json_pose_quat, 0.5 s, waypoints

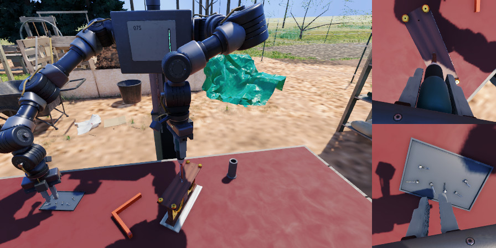R 557 -385 57, 0 0 -100, -53 85 0, 16. L 525 145 276, 0 1 -100, -87 -49 -1, 35. Base. Camera 1036 199 665, -88 -5 -48, -5 100 -2
{"right": {"position": [0.557, -0.385, 0.057], "rotation": [0.001, 0.276, -0.961, 0.000], "gripper": 0.016}, "left": {"position": [0.525, 0.145, 0.276], "rotation": [0.004, -0.863, 0.506, 0.000], "gripper": 0.035}, "base": [0.000, 0.000, 0.000]}

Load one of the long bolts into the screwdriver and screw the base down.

{"left": {"position": [0.525, 0.145, 0.268], "gripper": 0.025}}
